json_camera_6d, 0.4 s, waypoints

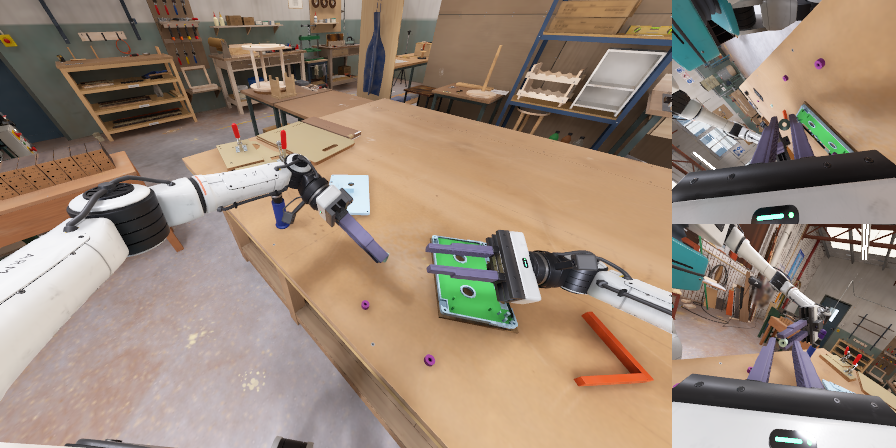R 192 68 440, -99 -9 9, 12 -89 44, 31. L 90 66 471, 69 71 -12, -2 18 98, 21. Base. Camera 515, 0 -73 -68
{"right": {"position": [0.192, 0.068, 0.440], "rotation": [-0.044, -0.451, -0.891, 0.121, -0.888, 0.444], "gripper": 0.031}, "left": {"position": [0.090, 0.066, 0.471], "rotation": [-0.719, 0.681, -0.139, -0.019, 0.181, 0.983], "gripper": 0.021}, "base": [0.000, 0.000, 0.000]}

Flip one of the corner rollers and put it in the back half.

{"right": {"position": [0.192, 0.068, 0.440], "rotation": [-0.045, -0.452, -0.891, 0.120, -0.888, 0.445], "gripper": 0.031}, "left": {"position": [0.127, 0.066, 0.449], "rotation": [-0.500, 0.794, -0.345, 0.026, 0.412, 0.911], "gripper": 0.015}, "base": [0.000, 0.000, 0.000]}
